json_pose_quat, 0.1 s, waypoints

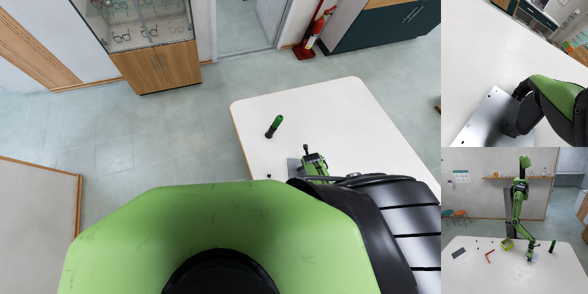R 273 -485 780, 3 14 -99, -16 -98 -14, 58, tips 15 8 125, 24 81 125, 6 82 125, -10 41 58. Base. Head -4 69. Camera 106 -4 1646, 36 -2 -93, -7 -100 0
{"arm": {"position": [0.273, -0.485, 0.780], "rotation": [0.071, -0.994, 0.080, -0.011], "gripper": 0.058, "thumb": [0.015, 0.008, 0.125], "index": [0.024, 0.081, 0.125], "middle": [0.006, 0.082, 0.125], "ring": [-0.010, 0.041, 0.058]}, "base": [0.000, 0.000, 0.000], "head": [-0.066, 1.200]}

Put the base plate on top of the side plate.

{"arm": {"position": [0.275, -0.484, 0.781], "rotation": [0.069, -0.994, 0.080, -0.011], "gripper": 0.043, "thumb": [0.017, 0.037, 0.121], "index": [0.023, 0.067, 0.123], "middle": [0.006, 0.067, 0.122], "ring": [-0.010, 0.044, 0.056]}, "base": [0.000, 0.000, 0.001]}
